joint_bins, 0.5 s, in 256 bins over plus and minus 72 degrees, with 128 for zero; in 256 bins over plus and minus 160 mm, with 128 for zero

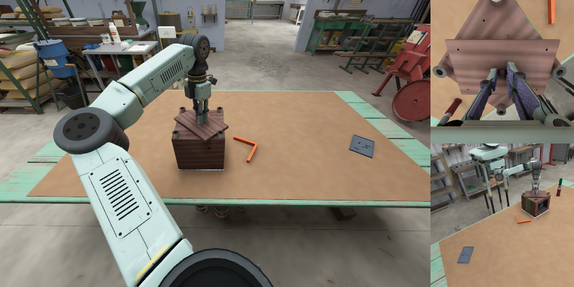R joints -49 106 78 81 76 104 10, 783 63 219, 0 0 -100, -72 -70 0, 18. Torso joints 608. Base. Head 0 43. Camera 239 0 583, 73 0 -68, 0 -100 0

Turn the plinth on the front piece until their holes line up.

128 128 128 128 128 128 128 0 128 128 128 128 128 128
